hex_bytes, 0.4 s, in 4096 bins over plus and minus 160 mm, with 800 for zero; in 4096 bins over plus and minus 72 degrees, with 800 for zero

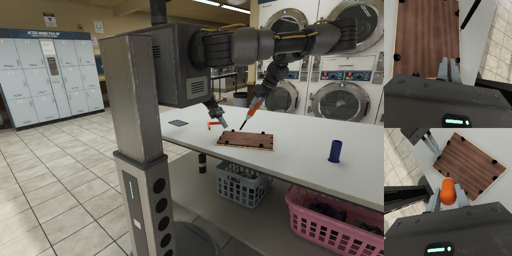R 312 256 1037, -37 87 32, 84 17 51, 34. L 180 394 1157, 48 77 -42, -52 -13 -84, 5. Base. Camera 492, -2 32 95, 100 5 0

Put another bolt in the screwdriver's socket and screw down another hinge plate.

7308F976371364A95AC7C52B63E5A386176E3B6EE0800800800
